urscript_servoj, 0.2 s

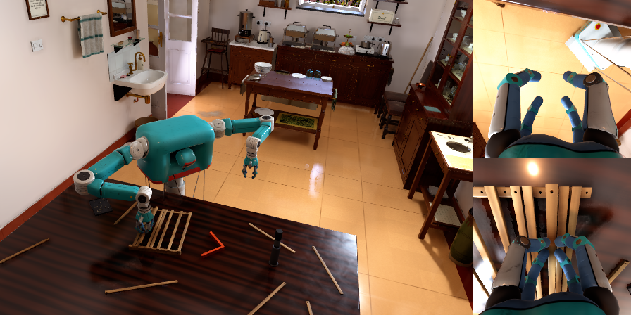R joints 31 80 -38 126 74 -86 -131, 352 -380 819, 4 -4 -100, -100 -3 -3, 14, tips 0 -13 121, 15 0 122, 0 14 122, -15 0 122. L joints 66 83 -56 131 -84 89 -26, 349 309 929, 0 0 -100, 0 -100 0, 49, tips 0 32 123, 31 0 123, 0 -31 123, -31 0 123. Torso joints 388. Base. Camera 1670 -973 2069, -65 58 -49, 62 78 8
servoj([0.5398, 1.3919, -0.6717, 2.2036, 1.2933, -1.5008, -2.2802]) # right
rq_move(226) # right
set_thumb([0.000, -0.013, 0.121]) # right
set_index([0.015, 0.000, 0.122]) # right
set_middle([0.000, 0.014, 0.122]) # right
set_ring([-0.015, 0.000, 0.122]) # right
servoj([1.1590, 1.4420, -0.9840, 2.2868, -1.4692, 1.5507, -0.4562]) # left
rq_move(155) # left
set_thumb([0.000, 0.032, 0.123]) # left
set_index([0.031, 0.000, 0.123]) # left
set_middle([0.000, -0.031, 0.123]) # left
set_ring([-0.031, 0.000, 0.123]) # left
set_torso([0.388])
set_base([0.000, 0.000, 0.0000])

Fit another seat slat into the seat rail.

servoj([0.5255, 1.3784, -0.6869, 2.1965, 1.2645, -1.4867, -2.2797]) # right
rq_move(255) # right
set_thumb([0.000, 0.001, 0.113]) # right
set_index([-0.008, 0.000, 0.107]) # right
set_middle([0.000, -0.008, 0.107]) # right
set_ring([0.007, 0.000, 0.107]) # right
set_index([0.032, 0.000, 0.123]) # left
set_base([0.000, 0.000, -0.0002])
